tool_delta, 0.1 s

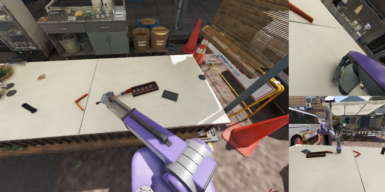R -327 896 607, 5 99 10, -28 -8 96, 0, tips 18 43 103, 20 54 102, 7 33 75, -8 29 67, -17 30 60. Base. Head -5 54. Camera 1653, 0 81 59, 100 0 0

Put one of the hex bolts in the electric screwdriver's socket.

R500500501t500502499i501498498m500500500r499500499l501500500 B500500500
